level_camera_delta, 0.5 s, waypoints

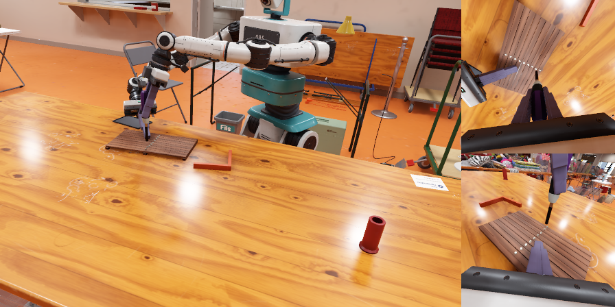R -293 538 1213, 35 53 -77, -91 -1 -42, 0. L -279 413 1127, -31 94 -15, 43 0 -90, 27. Base. Camera 570, 3 44 90, 100 -7 0

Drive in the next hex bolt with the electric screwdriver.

R500502500501500500501 L500500500500500500473 B500500500
